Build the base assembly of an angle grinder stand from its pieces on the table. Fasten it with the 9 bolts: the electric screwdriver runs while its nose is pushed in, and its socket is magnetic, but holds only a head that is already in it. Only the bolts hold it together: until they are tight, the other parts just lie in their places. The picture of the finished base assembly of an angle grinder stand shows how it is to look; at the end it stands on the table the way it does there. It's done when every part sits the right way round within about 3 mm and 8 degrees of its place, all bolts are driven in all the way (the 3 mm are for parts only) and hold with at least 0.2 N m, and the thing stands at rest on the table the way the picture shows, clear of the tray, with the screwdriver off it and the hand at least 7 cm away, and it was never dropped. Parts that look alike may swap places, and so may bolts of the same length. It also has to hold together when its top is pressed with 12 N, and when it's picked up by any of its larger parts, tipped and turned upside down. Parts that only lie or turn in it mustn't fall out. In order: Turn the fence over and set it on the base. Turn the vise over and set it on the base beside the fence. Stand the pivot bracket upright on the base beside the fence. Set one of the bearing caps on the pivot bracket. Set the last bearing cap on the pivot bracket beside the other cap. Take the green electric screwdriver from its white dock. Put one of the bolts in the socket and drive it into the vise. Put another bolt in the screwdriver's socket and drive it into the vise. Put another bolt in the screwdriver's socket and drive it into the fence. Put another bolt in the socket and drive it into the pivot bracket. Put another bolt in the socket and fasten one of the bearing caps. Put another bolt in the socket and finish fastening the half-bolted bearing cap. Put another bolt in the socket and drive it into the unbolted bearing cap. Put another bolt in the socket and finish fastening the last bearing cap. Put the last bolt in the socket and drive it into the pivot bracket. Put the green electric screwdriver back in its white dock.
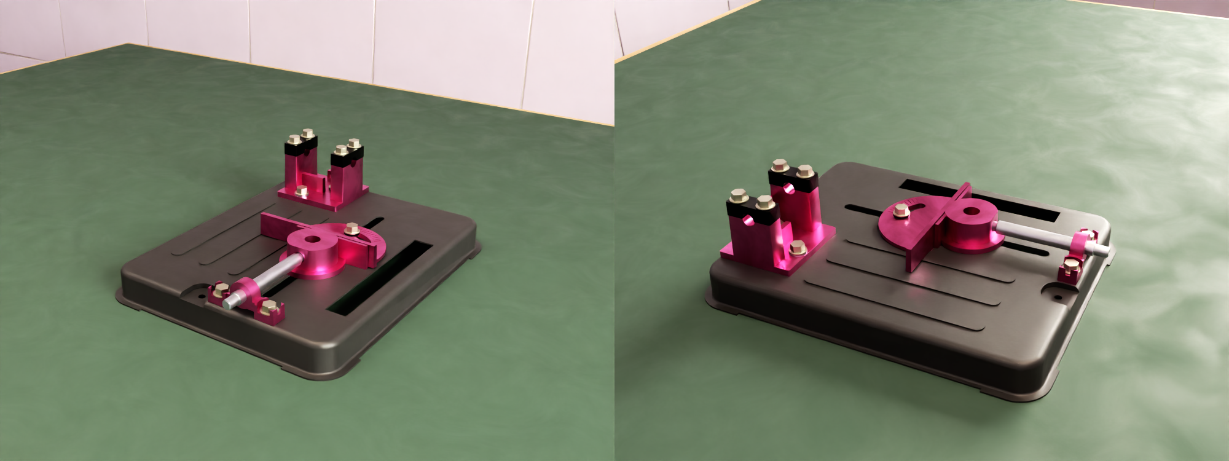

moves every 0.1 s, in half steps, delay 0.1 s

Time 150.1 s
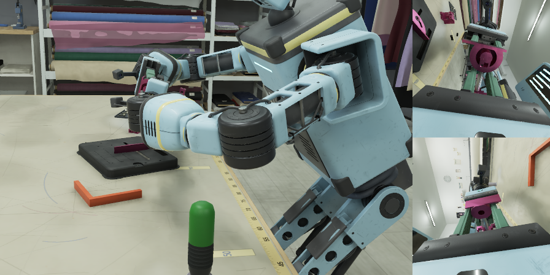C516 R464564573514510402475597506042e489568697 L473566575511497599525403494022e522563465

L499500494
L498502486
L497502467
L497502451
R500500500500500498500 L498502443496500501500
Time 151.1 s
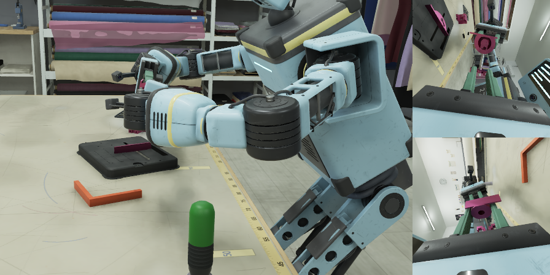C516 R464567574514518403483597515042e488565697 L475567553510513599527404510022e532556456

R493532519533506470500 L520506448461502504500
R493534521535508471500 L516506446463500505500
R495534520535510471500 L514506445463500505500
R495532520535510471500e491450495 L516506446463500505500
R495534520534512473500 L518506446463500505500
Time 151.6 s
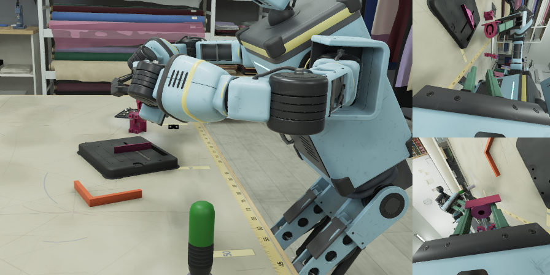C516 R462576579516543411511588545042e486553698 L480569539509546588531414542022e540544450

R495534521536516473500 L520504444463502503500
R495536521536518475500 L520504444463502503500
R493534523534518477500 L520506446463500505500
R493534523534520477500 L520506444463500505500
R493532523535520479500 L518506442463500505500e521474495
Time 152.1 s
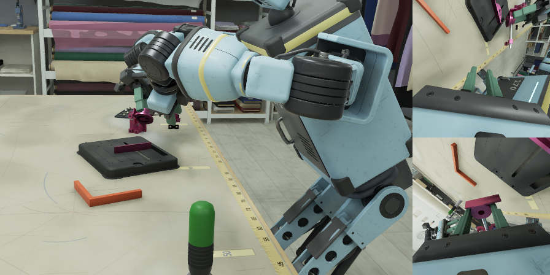C516 R460586585517567427539563567042e484541695 L485571524507574567534435568022e547537448

R493532521535522481500 L517506440463500503500
R491532521535524483500 L517506438463500503500
R494538525535526481500 L521506438461502502500
R492528527535528485500 L521498440461502504500
R494530527534528487500 L520498442463500505500
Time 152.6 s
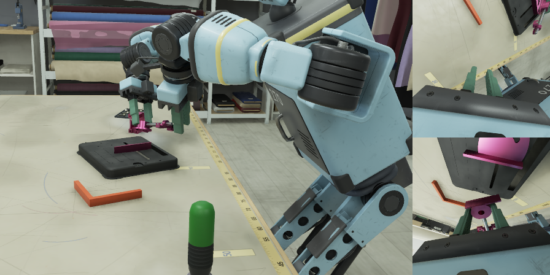C516 R458595592516585449564531571042e481532689 L491572507505593537536464586022e553532446

R494528525534528489500 L520498442463500505500
R495530523534528491500 L518500444465500503500
R495532520531526492500 L516502448469500504500
R496536516523520493500 L514502460475500503500
R496538512517514496500e492498475 L512498475484500502500
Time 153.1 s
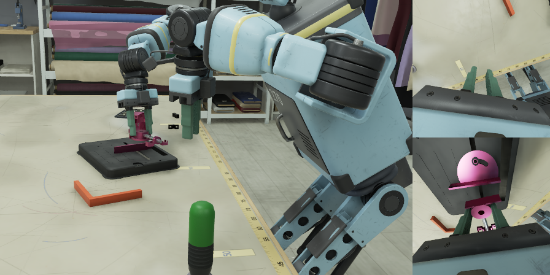C516 R456604598514595474582504557042e478526680 L496572492500600507536494593022e558531445

R497534508508508499500 L506498489490500501500e506494501
R498524502
R498512502500500500500 L500496500
hold
hold
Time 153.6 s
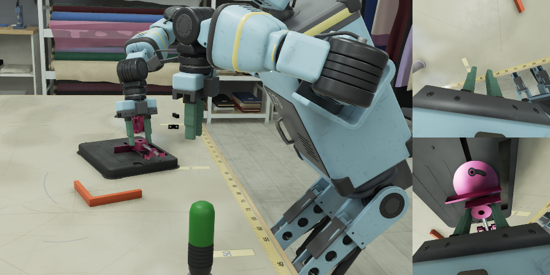C516 R456611600514597478585500553042e477527677 L497572490500600500536500593022e559530445

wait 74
R500500500
R500504502
R499510506
R499514508
R497514508
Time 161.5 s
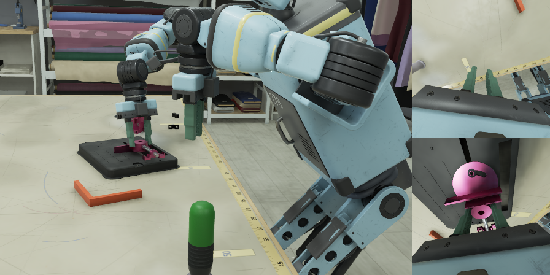C516 R456612600514597478585500553042e476528677 L497572490500600500536500593022e559530445

R497510506e500500500
hold
R500502500
hold
R500502500
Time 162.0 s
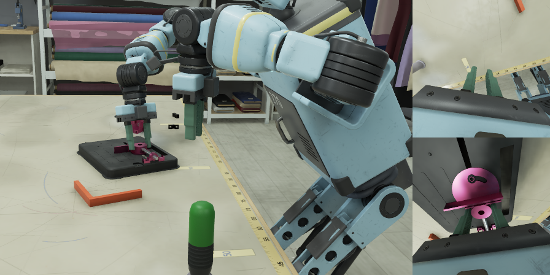C516 R455614601514597478585500553042e476529677 L497572490500600500536500593022e559530445

R498502500
hold
R496502499
hold
hold
R500502500
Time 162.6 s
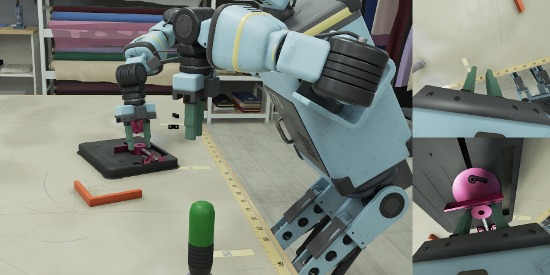C516 R455615601514597478585499553042e476529677 L497572490500600500536500593022e559530445

hold
hold
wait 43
R502500500500500500515
R502500500500500500511
R500500500
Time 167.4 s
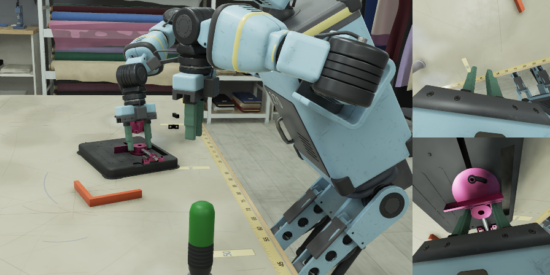C516 R455615601514597478585500553053e476529677 L497572490500600500536500593022e559530445

hold
R500498500
R500494502
R497484504
R497472508
R497460510
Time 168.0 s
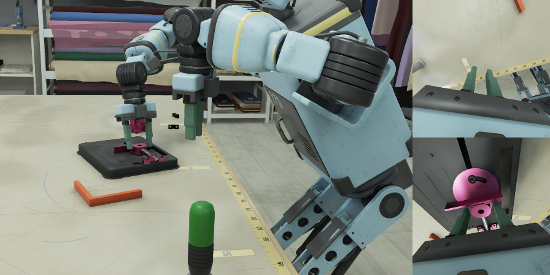C516 R455613602514597478585500553053e477528678 L497572490500600500536500593022e559530445

R497446508
R497434506e514468512
R499436504
R502444502
R500456500
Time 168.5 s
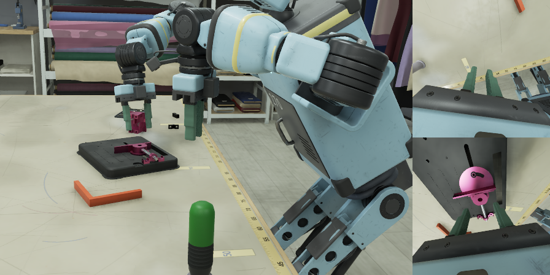C516 R454598604514597478585500553053e480522681 L497572490500600500536499593022e559531445

R500474500
R498488500
hold
R500500500
hold
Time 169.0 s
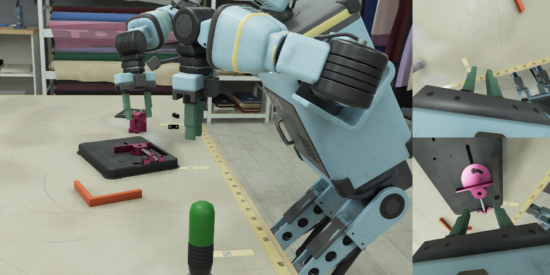C516 R454592604514597478585500553053e481519682 L497572490500600500536500593022e559530445

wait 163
B500495500
B500487500
B500479500
B500474500
B500474500
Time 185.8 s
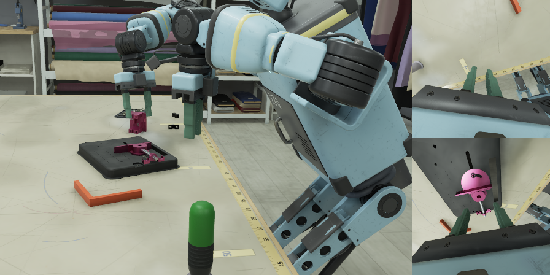C516 R453592608514597479585499553053e480519687 L496572494500600501536499593022e558530450

B500478500
B500486500
hold
hold
hold
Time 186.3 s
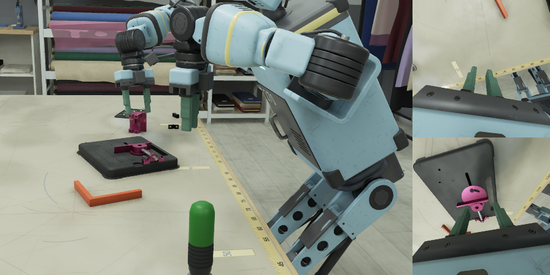C516 R452592619514597478585500553053e479519697 L494572505500600500536500593022e556530460

hold
hold
hold
hold
hold
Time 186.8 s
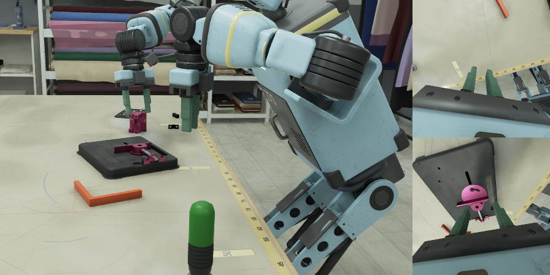C516 R452592618514597478585500553053e479519696 L494572504500600500536500593022e556530459

hold
hold
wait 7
R499500504500502500505
R498502514502506500500
R496506530504510499500
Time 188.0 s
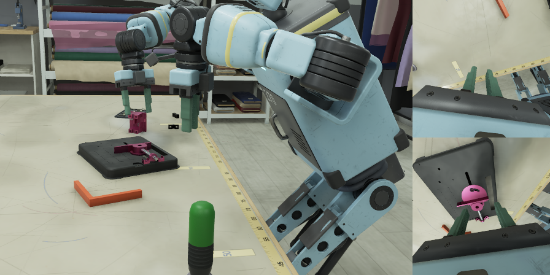C516 R452592618514597478585499552058e479519696 L494572504500600500536500593022e556530459

R492508555508518499500
R491508577510526499508
R491508592512532498500e530518561
R490510600514536500507
R489512602514536500500e536522560
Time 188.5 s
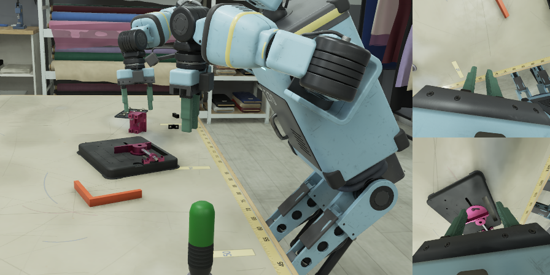C516 R449594637511598484595495531073e484521707 L494572504500600501536499593022e556530459

R488510599514536500505e536530558
R487512601514538500500
R485510601514538502503
R487510601514538504500
R488514597512536504500e538528542
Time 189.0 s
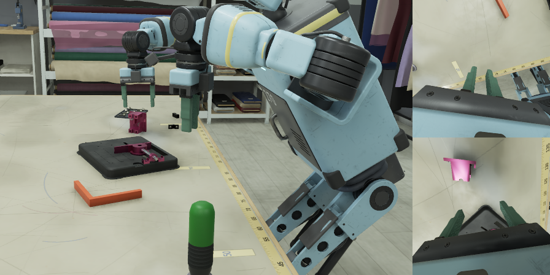C516 R446597665505600494600494496081e494527722 L494572504500600501536500593022e556531459

R487520591512534504500
R487526579510530503500
R490532555508520503500
R493534533506512503500
R498530516502506500500
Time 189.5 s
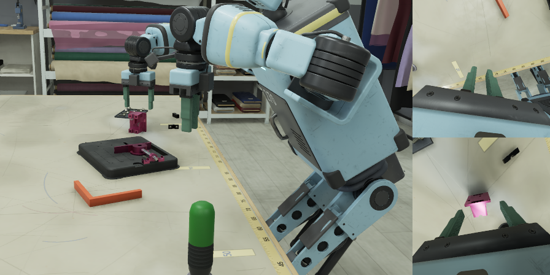C516 R443603685502600501595499470081e502534730 L494572504500600500536500593022e556530459

R501522506
R502512500
hold
hold
hold
hold
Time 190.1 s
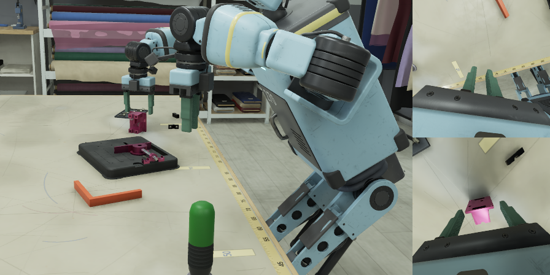C516 R443607686502600502595499468081e502535731 L494572504500600500536500593022e556530459

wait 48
R498502500
R498512502
R498526502
R496540501500502502500
R494548501e491508493
R496546501
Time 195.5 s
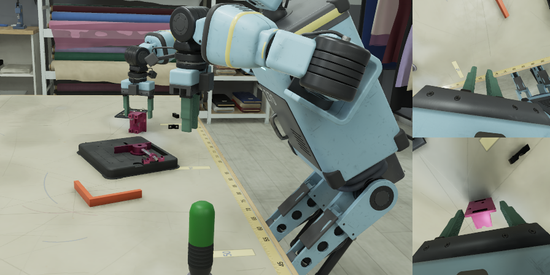C516 R442613687501600501595499468081e501537730 L494572504500600500536500593022e556530459

R500536500
R502522500
R500514502
hold
hold
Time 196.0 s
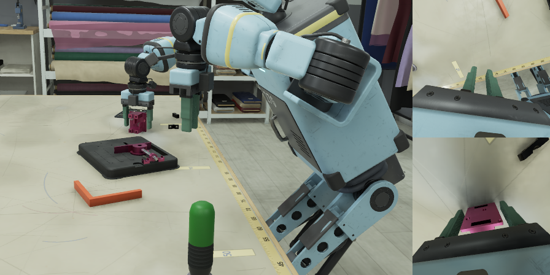C516 R441621687501600501594500467081e499539729 L494572504500600500536500593022e556531459

R500498500500500502460
R500500500500500500460
R500500500500500500460
R500500500500500500490
R500500500500500500490
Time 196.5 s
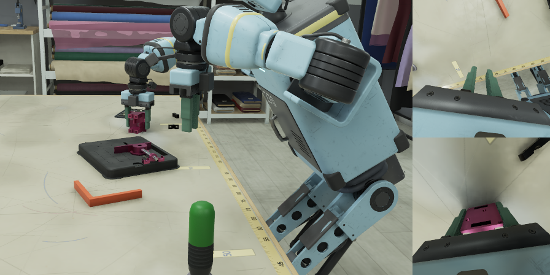C516 R441621687501600501594500467065e499539729 L494572504500600500536500593022e556531459

R500500500500500500490
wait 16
L500500500500500500503
R500496500 L499500506502504500500
R498492500 L496498516506512503507
R499480494500496498500 L491496533509522505500
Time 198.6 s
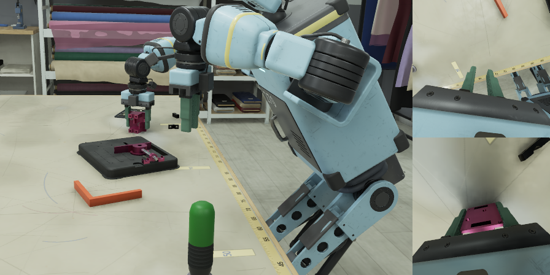C516 R441621687501600501594500467065e499539729 L494572505500600502539499592031e556531459

R504468484499492496500 L489496551515532508510
R511462467497484492500 L485494562519540511500
R516460448494474487500 L482492570520546513510
R518464428490466482500 L481492574522548515500
R523470412489460480500 L481490576523548520509e481496507
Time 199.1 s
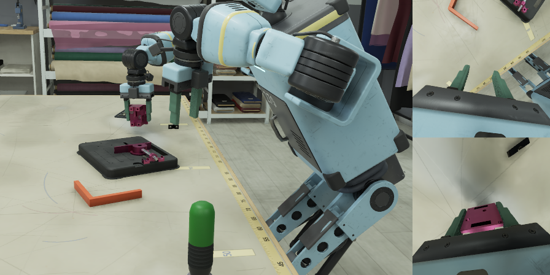C516 R444612678508600499598492483065e497537727 L490570521493598518569491572052e552531461

R526470407487458480500 L481490574521548521500
R532464408485458480500 L481490574521548523510
R535462410481458479500 L479492574521546525500
R533460412479458479500e464490454 L481490576518544529508
R531460410479460481500 L481488576518544531500
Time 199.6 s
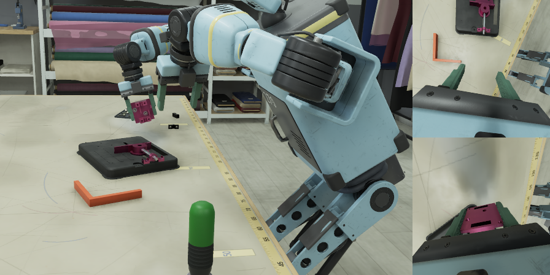C516 R452603653529595492593473525065e487535716 L485567541486590541594499533078e545531463

R528464407476462482500 L481488576517544533504
R528470407474462482500 L483492574517542533500
R526466407474460482500e466506439 L483488576517540537500
R526464407472462484500 L483490578517538539500e465514515
R526458407470464484500 L483490578515536538500
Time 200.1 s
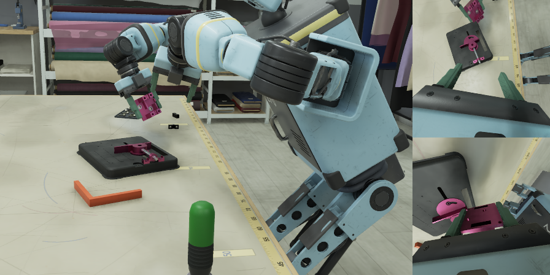C516 R460593628549586486571469563065e477535701 L480565562479577561596529496083e536534466

R528456407468466485500 L484486570513532538500
R535466410466466485500 L487492563511530534500
R531460410464468487500 L491490547510522528500
R530460407464468485500 L493494531507514519500
R527462409466472487500 L498498516505506511500
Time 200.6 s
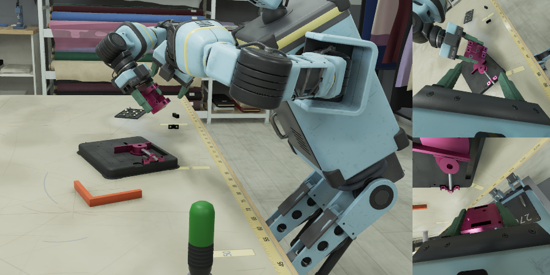C516 R468582603566572479543486589065e470538683 L476561579476563574579557477083e527537471

R526466417467476489500 L499500506
R523474437473482490500
R516484458481488493500e495508467 L500500500500500500500
R507492479490494497500 Le502492500
Re499500496
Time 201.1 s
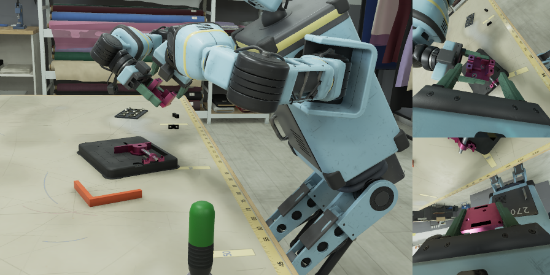C516 R474576585576560477525506597065e468543667 L476562580475561575577560477083e526539471

R500494500498500502500 Le502490500
R500506502
hold
hold
hold
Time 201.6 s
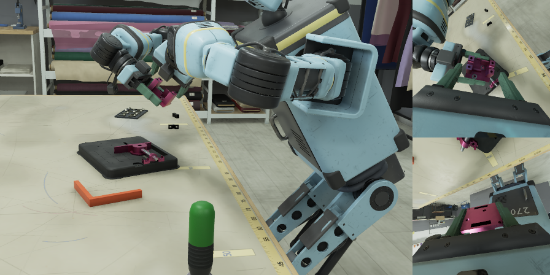C516 R474575585576560476525507597065e468543667 L476561580475561575576560477083e526537471

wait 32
L497506506
L494512513
L490522525498500502500
L487530534
L487530534
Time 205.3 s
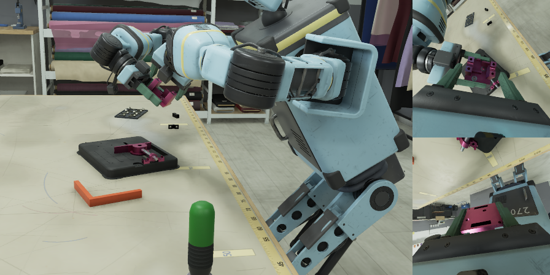C516 R474575585576560476525507597065e468543667 L475564583475561575576560476083e523538473

L488524529
L491516521
L496510512
L499504506
L500502502
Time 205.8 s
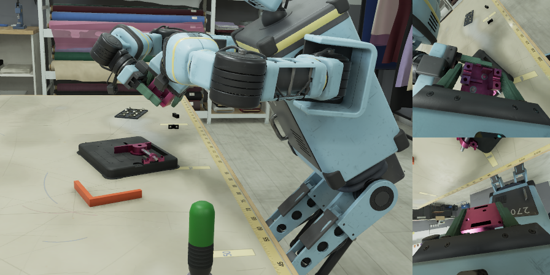C516 R474575585576560476525507597065e468543667 L472570590475562574576560476083e517540478

hold
hold
L500500500500500500460
L500500500500500500460
L500500500500500500460
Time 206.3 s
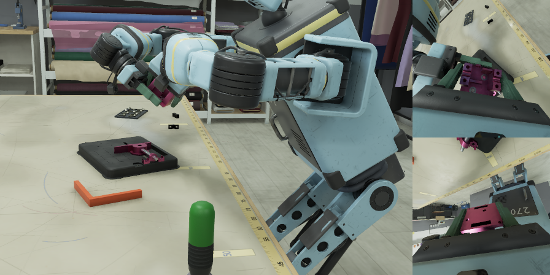C516 R474575585576560476525507597065e468543667 L472570590474562574576560476073e517540479

L500500500500500500490
L500500500500500500490
L500500500500500500490
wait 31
R500500500500500500514
R500500500500500500512
hold
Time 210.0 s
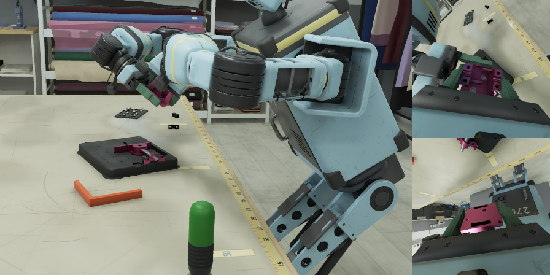C516 R474575585576560476525507597079e468543667 L472570590474562574576560476070e517540479

L500498500
R500498502
R493494503
R483486508
R470476512
R461468519502500500500
